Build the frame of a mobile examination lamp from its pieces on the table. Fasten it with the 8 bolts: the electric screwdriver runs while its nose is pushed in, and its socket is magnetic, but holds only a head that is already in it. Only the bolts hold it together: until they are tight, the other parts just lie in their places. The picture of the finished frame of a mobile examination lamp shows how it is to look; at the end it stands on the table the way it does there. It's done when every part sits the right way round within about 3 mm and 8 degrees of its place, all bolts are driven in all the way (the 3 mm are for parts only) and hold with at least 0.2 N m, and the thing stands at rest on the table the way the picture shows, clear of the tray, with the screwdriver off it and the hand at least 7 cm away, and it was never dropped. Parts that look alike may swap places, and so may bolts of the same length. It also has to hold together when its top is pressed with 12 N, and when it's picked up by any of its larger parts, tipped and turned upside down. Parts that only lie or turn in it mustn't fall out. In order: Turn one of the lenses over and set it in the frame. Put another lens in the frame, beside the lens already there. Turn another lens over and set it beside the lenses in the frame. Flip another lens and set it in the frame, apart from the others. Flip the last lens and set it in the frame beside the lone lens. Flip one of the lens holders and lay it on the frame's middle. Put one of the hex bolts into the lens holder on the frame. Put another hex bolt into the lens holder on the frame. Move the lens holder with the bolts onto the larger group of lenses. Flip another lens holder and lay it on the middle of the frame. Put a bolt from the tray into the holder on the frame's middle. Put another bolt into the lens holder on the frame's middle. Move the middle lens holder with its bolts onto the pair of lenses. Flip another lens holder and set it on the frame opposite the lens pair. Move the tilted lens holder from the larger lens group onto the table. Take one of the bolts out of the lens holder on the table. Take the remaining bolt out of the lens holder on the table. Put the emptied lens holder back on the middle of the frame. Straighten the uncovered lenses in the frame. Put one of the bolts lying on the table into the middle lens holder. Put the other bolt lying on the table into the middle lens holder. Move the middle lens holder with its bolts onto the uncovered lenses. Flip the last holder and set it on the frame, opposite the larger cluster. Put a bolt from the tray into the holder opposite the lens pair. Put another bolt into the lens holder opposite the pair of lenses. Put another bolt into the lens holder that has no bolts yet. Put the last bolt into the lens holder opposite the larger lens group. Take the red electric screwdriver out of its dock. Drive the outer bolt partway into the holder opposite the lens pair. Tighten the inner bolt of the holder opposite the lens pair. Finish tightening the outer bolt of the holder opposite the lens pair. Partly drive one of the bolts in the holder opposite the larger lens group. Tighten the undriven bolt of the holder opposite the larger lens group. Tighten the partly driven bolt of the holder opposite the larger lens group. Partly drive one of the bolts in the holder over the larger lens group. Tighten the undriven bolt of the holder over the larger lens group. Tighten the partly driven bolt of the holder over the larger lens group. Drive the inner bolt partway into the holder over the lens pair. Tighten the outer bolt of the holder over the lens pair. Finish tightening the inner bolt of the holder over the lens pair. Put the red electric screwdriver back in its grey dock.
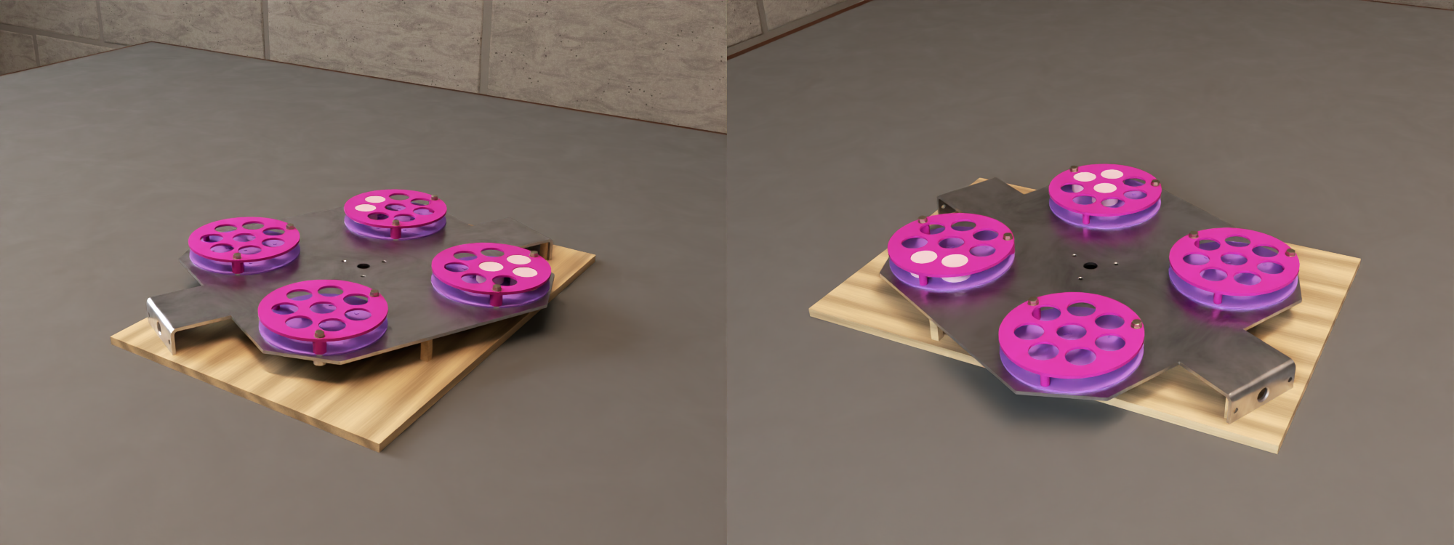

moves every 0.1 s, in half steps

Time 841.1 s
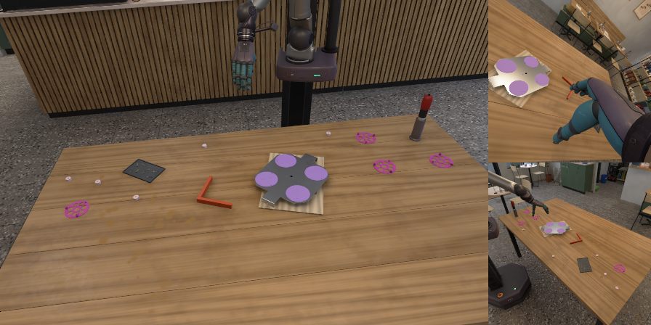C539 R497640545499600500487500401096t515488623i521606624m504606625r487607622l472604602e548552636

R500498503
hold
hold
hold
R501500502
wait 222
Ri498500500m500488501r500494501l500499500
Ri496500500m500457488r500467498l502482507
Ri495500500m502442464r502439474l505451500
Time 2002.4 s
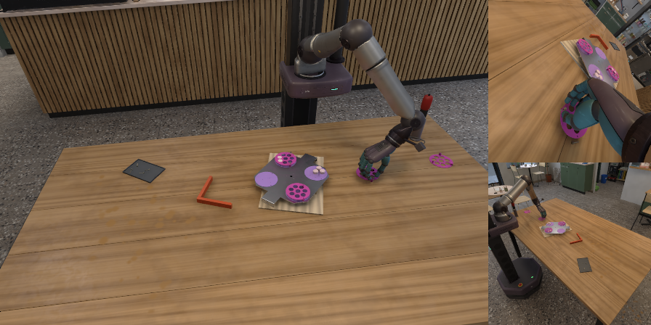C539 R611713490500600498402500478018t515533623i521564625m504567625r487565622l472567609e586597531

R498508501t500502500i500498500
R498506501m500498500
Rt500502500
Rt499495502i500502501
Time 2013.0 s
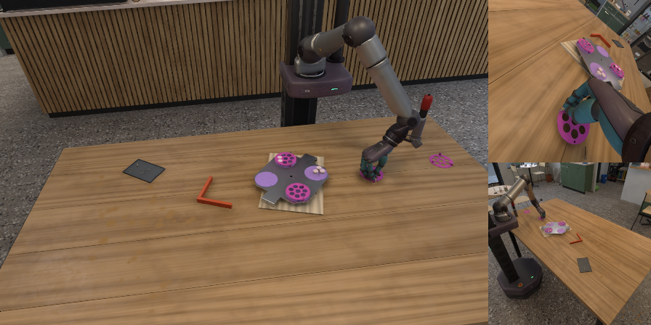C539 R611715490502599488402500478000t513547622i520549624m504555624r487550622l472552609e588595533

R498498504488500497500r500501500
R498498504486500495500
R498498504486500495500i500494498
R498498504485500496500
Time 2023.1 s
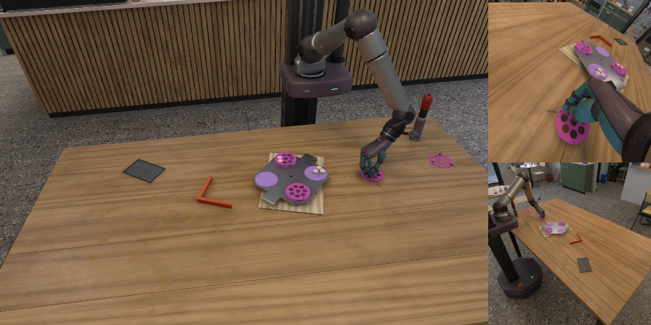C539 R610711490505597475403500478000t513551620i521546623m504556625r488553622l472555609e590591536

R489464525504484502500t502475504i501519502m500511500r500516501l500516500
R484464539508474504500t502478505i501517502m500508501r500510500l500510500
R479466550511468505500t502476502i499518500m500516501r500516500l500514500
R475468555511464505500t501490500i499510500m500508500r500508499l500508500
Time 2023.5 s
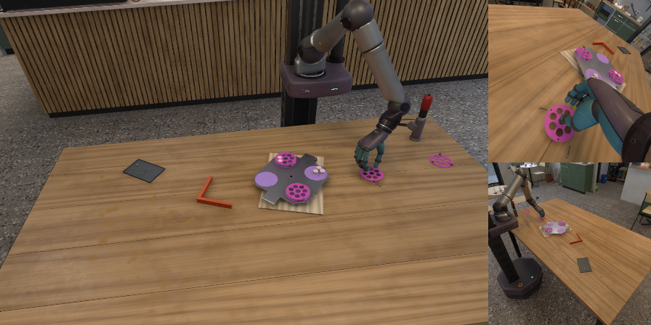C539 R608706496507598480406499465034t515522625i521570625m504572626r488571622l472573610e587584540

R475470558512462503500t500483500i499518500m500516500r500515500l500517499
R477474554511464505500t500495500i500506500m500505500r500506500l500506499
R482478543510472503500t500486500i500514500m500514500r500514500l501510500
R488486528507480503500t501482501i500521500m500520500r500516500l501514497
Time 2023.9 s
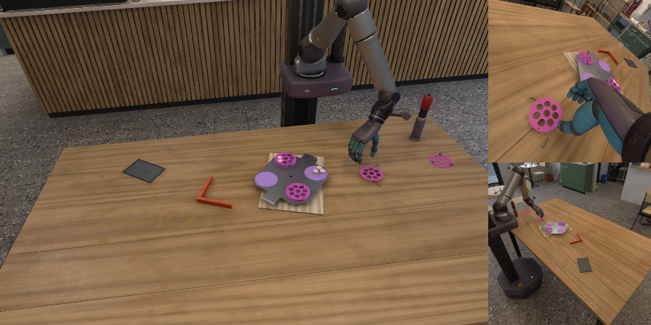C539 R605702504508599487414500448063t515509625i521586626m504586626r487586622l472588610e582577545

R492492516t500483501m500519500r500517499l501513496
Rt500488499r500512499l500509496
Rr500507500l499506497
hold
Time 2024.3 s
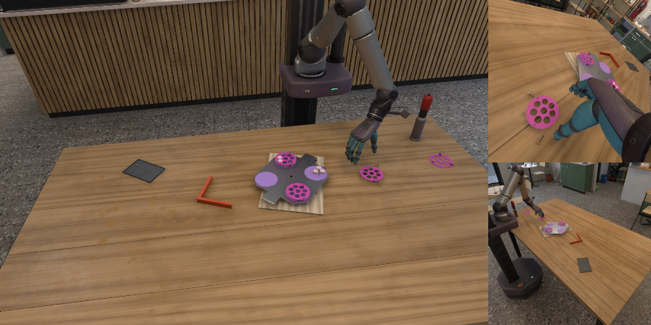C539 R605702505508599489416500445094t515492624i521601625m504601626r487602622l473598605e581575546

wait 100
R500500500
R503502498500496500500
R508506494501492502500
R513512488502486503500
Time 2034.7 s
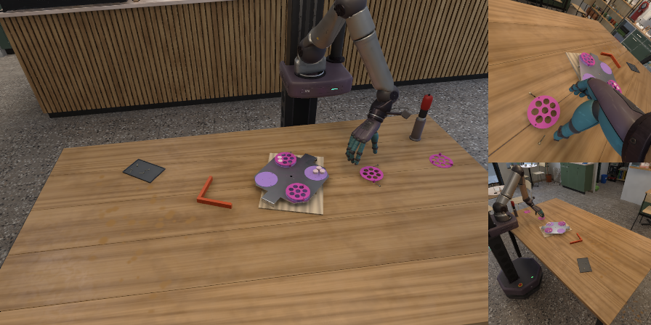C539 R606702505507599489417500444094t515492624i521601625m504601626r487602622l473599605e581576546

R520518480505478506500
R528524474506470508500
R535528470507466510500
R533528471506466508500
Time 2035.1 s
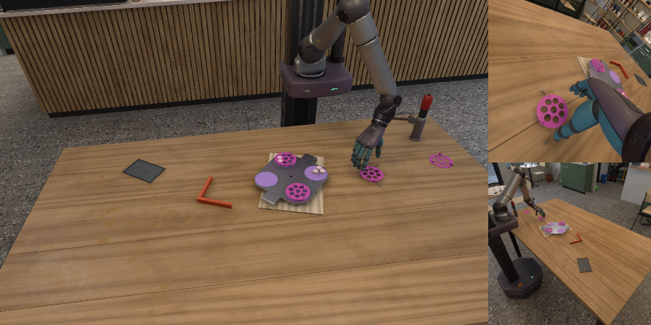C539 R610706501504600494427499432094t515492624i521601625m504601626r487602622l473599605e583579543

R528526474507470507500
R519518482505476504500
R511512487502484503500
hold
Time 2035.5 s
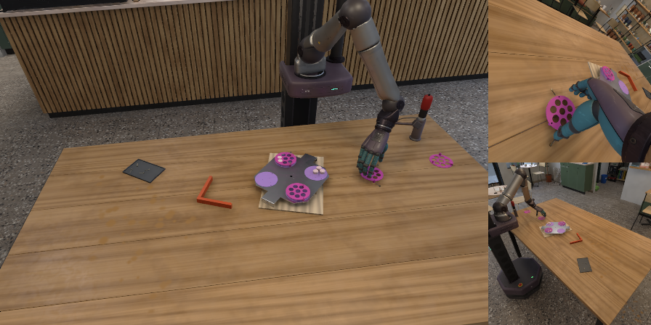C539 R613709497502600497436499423094t515492624i521601625m504601626r487602622l473599605e585583540

R502502499
R500500500500498500500
hold
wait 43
R498502501
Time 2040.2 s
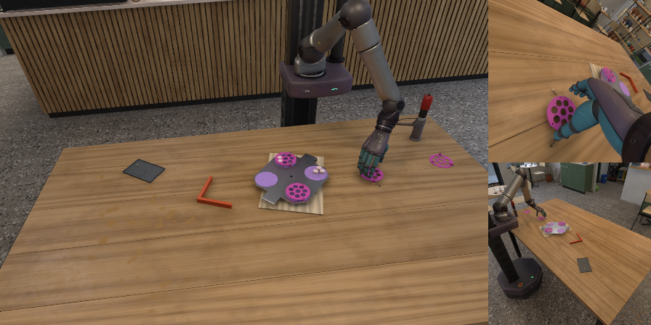C539 R614710497502600497437499422094t515492624i521601625m504601626r487602622l473599605e585583540

R498506501
R498514501
R497522502
R497528502
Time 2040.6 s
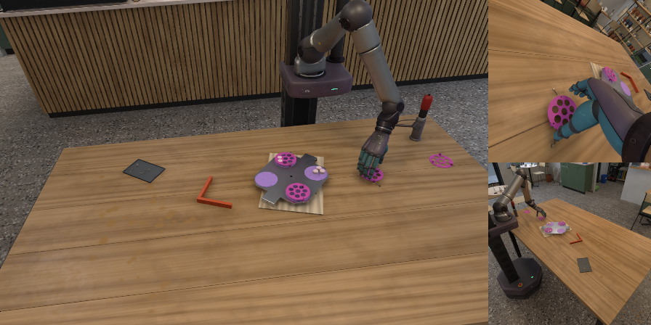C539 R614712497502600497437499422094t515492624i521601625m504601626r487602622l473599605e586585539

R498530501
R498526501
R498520501
R498512501
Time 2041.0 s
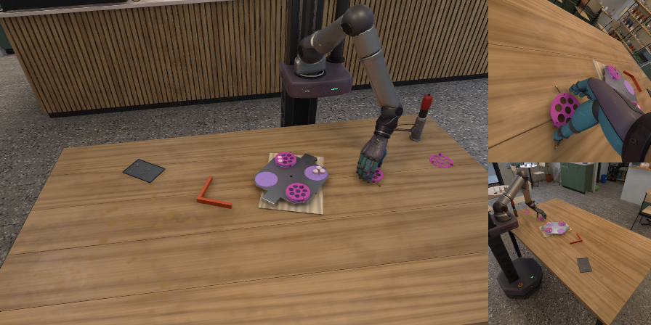C539 R614716497502600497437499422094t515492624i521601625m504601626r487602622l473599605e587588537

R498508501
hold
hold
hold
hold
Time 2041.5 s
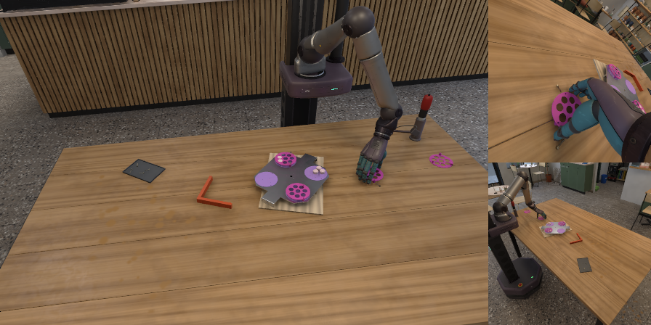C539 R614717497502600497437499422094t515492624i521601625m504601626r487602622l473599605e588589537

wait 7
Rt500510500i500489500m500490500r500490500l500495502
Rt500503501i500498501m500499500r500494500l500498501
Rt500506501i500498500m500499500r500495500l500498501
Rt500506501i500498500m501500500r500498500l499500500
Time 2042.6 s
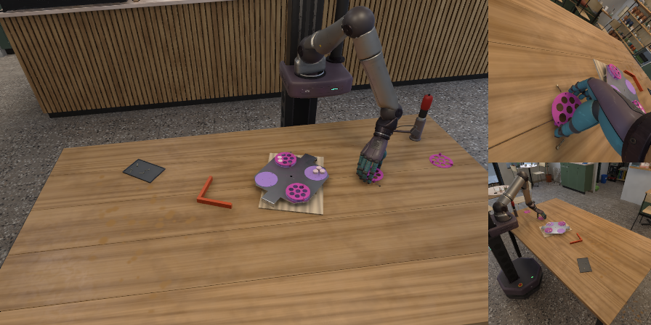C539 R614717497502600497437499422084t515498626i521596626m504598626r487595622l473595607e588589537

hold
hold
Rm500498500
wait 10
Rm499499500
hold
hold
Rm500499500
hold
hold
hold
hold
hold
Rt500503500
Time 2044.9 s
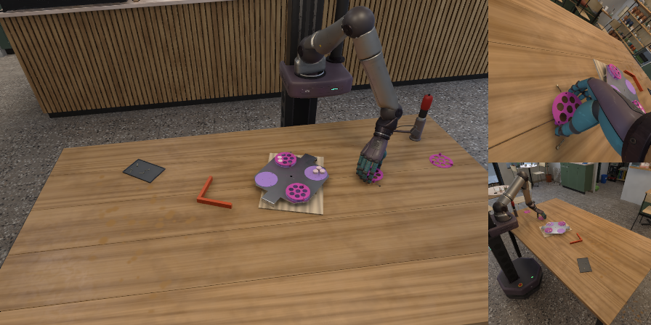C539 R614717497502600497437499422082t515500626i521595626m503597625r487593622l472594607e588589537

hold
hold
Rt500503500m501498500r500499500
Ri500497500
hold
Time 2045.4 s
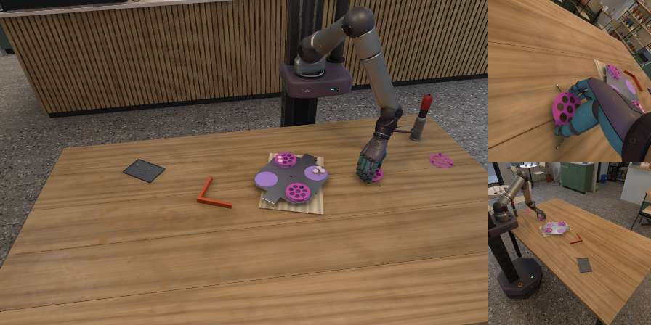C539 R614717497502600497437499422081t515500625i521595626m504597625r487593622l472594607e588589537

Rt500504500m500498500r500499500l500499500
Rt500505500r500498500
Ri500497500m500498500l500499501
Rt500506501i500496500m500497500r500498500
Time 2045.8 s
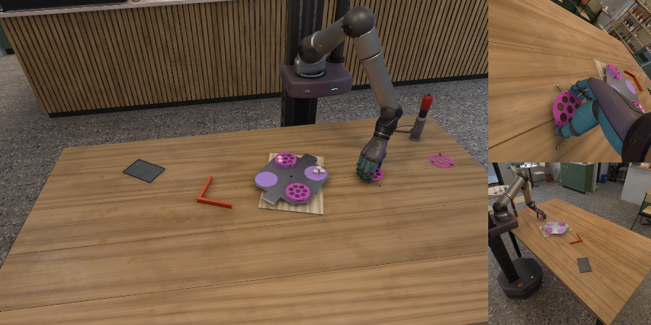C539 R614717497502600497437499422080t515500625i521594626m504596625r487592622l472593608e588589537

Rr500499500l500499501
Rm500497500
Rt500507500
hold
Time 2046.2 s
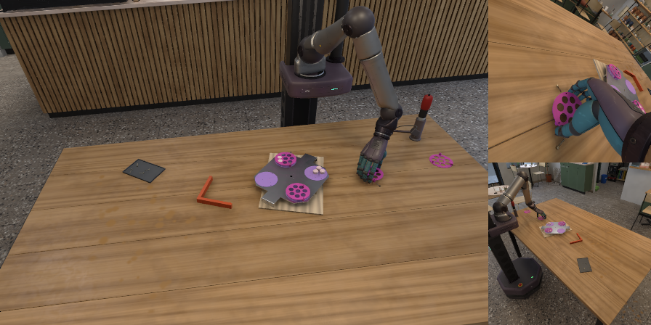C539 R614717497502600497437499422080t515500625i521594625m504596625r487592622l472591609e588589537

hold
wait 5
Rt499507501
hold
hold
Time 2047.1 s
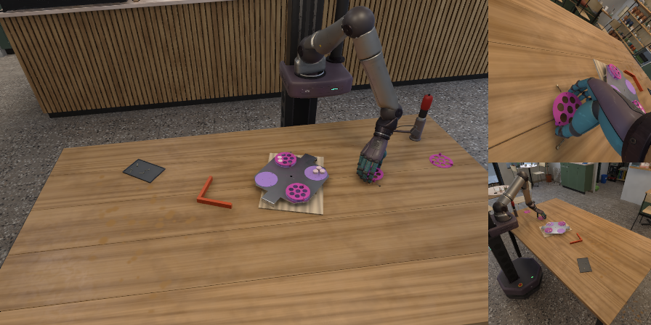C539 R614717497502600497437499422080t515500625i521594625m504596625r487592622l472591609e588589537

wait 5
Rt500507501
hold
Rr501500500
hold
hold
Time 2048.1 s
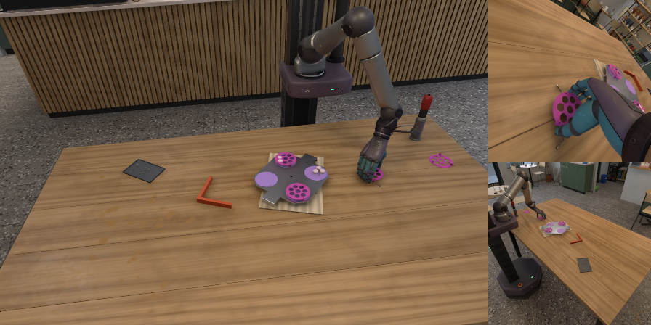C539 R614717497502600497437499422080t515500625i521594625m504596625r488592622l472591609e588589537

R497496502
R498494501
R497486502
R496480501
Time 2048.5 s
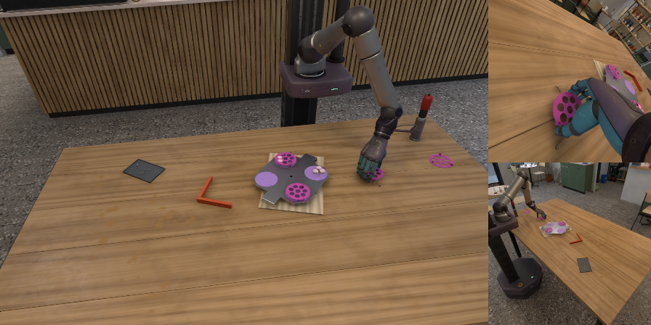C539 R614717497502600497437499422080t515500625i521594625m504596625r488592622l472591609e587588537

R488470501
R477462499
R459456498500498500500t501507501
R442454498
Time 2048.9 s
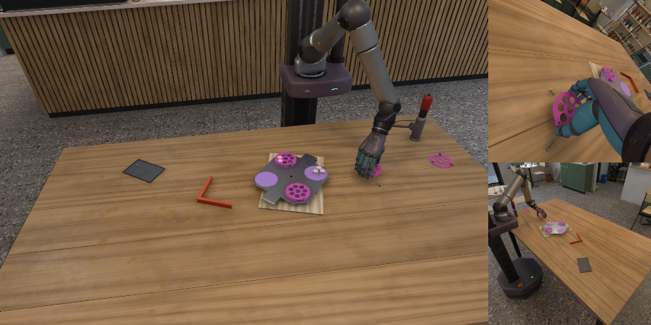C539 R611712497502600497437499422080t515500625i521594625m504596625r488592622l472591609e584584539

R423456496501496502500
R409460494501496502500
R399464494501496502500t500507500i499496501
R394468493501496502500
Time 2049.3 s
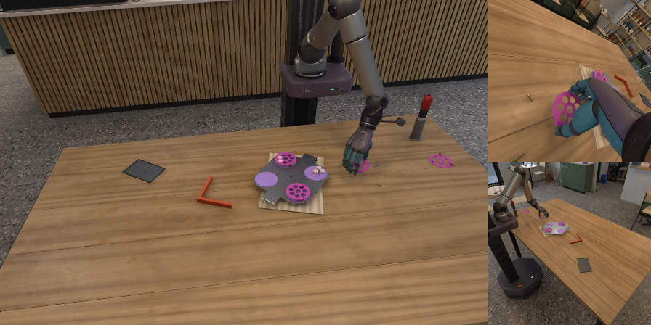C539 R596705496501600497439499421080t516500625i521594626m504596625r488592622l472591609e576577544

R389472494501496502500
R386476493501494502500i500496500
R384482493500494503500t499507501
R382486494500494503500
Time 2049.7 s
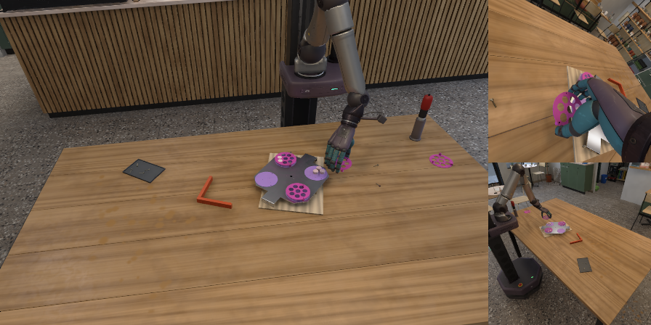C539 R579701494500600498442498419080t516500625i521593625m504596625r488592622l472591609e567571548

R382492494
R383494496500496500500
R385498494500494500500
R385504494501494502500r499500500
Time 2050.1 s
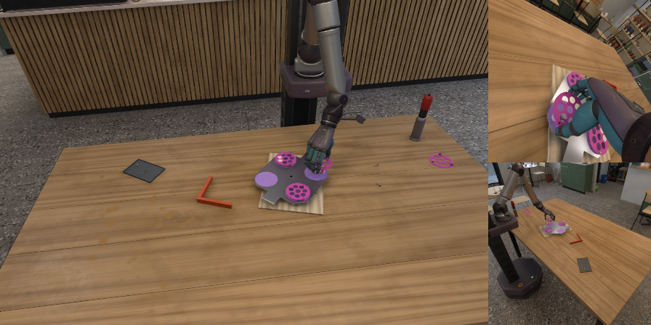C539 R560700493500600498444498417080t515500625i521593625m504596625r488592622l472591609e559569551

R389510494500494503500
R391514493
R402516494500496500500r500499500
R416518494500496500500
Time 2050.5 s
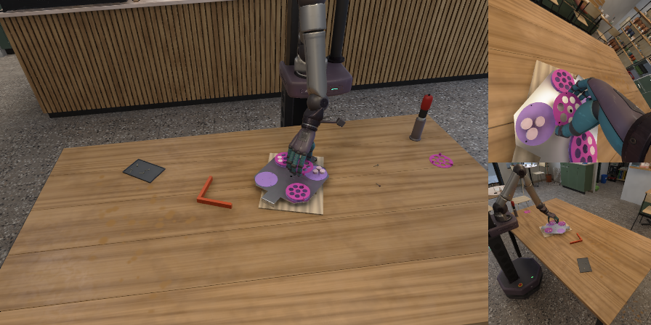C539 R544703492499600498446498416080t515500625i521593625m504596625r487592622l472591609e551570551

R436516497
R454512498e460514497
R473506500
R486502501
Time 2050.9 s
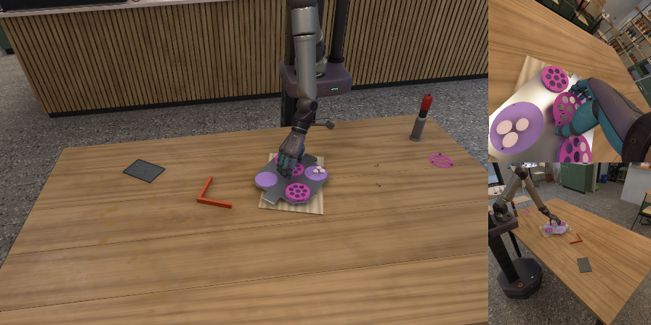C539 R537705492499600498447498415080t515500625i521593625m504596625r487592622l472591609e544572550

hold
hold
hold
hold
hold
hold
hold
Rt500507501
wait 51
R501500502
R501504502501500502500
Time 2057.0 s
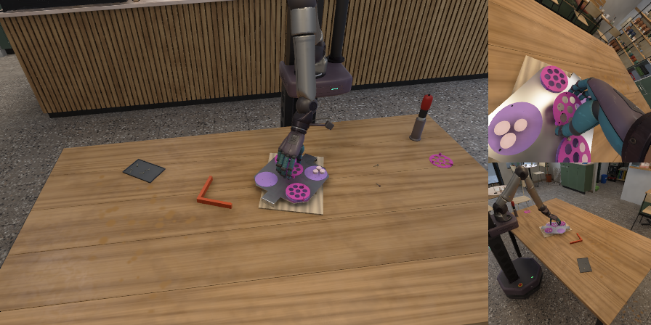C539 R536705492499600498447498415080t515500625i521593625m504596625r487592622l472591609e543572550

R501510502502500503500
R500518500504500505500
R501524502505500504500
R501526502
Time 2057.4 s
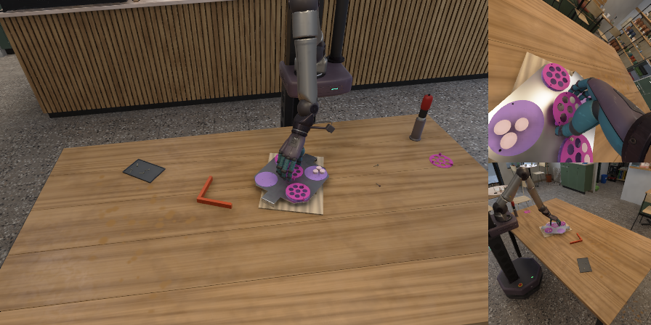C539 R537708492497600501447499415080t515500625i521593625m504596625r487592622l472591609e544574548

R498524501
R498518501
R498514501
R498510501m499498500
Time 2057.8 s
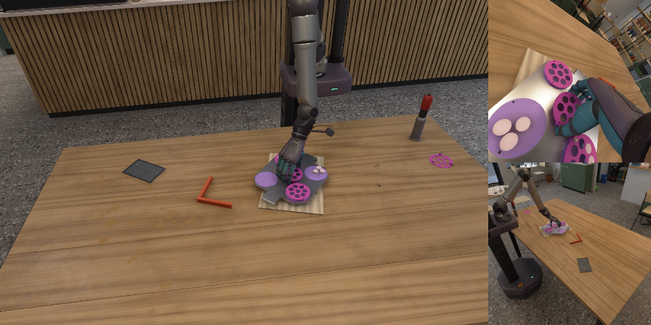C539 R536711492496600501447499415080t515500625i521593625m504596625r487592622l472591609e544576546

hold
hold
Rm501497500
Rt500505500i500498500
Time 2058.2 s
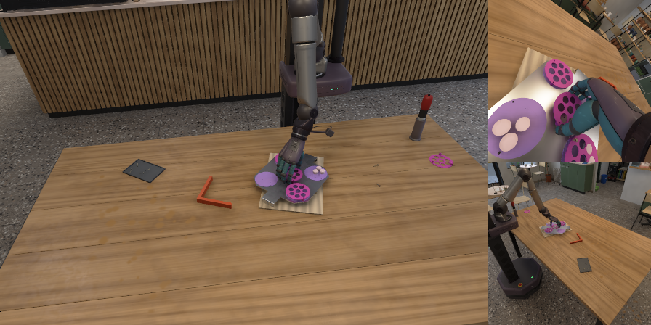C539 R536711492497600501447499415076t515502625i521591626m504594625r487592622l472591609e544577545

hold
Rt500505500m500498500l500499500
Rt500505500i500498500m500498500
Rt500505500i500497500m500497500l500499500
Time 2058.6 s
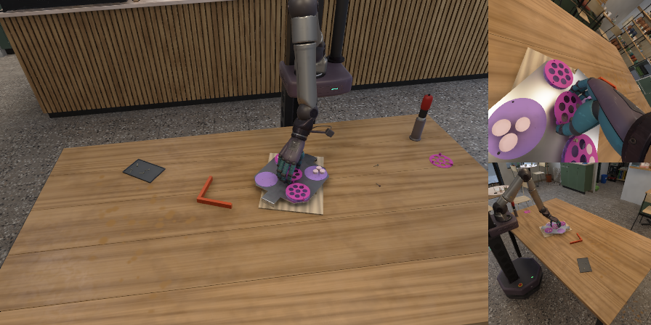C539 R536711492497600501447499415072t515504625i521591625m504593625r487592622l473587610e544577545

Rt500505500
Rt500505500i500497500m500497500r500498500l499502499
Ri500497500l499502499
Rt500502500i500499500l499502499
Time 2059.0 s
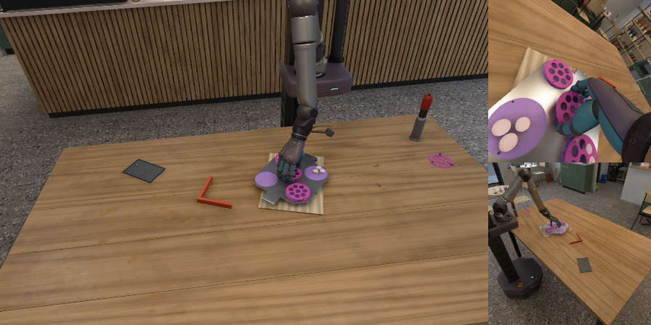C539 R536711492497600501447499415069t515506625i521589625m504590625r487591622l473585610e544577545

Rt501500500m500501500r501500500l500501500
Rt500499500i500502500r500501500l500502499
Rt500496500i500504500m500504500r500503500l500505499
Rt500494500i500506500m500505500r500505500l500506498
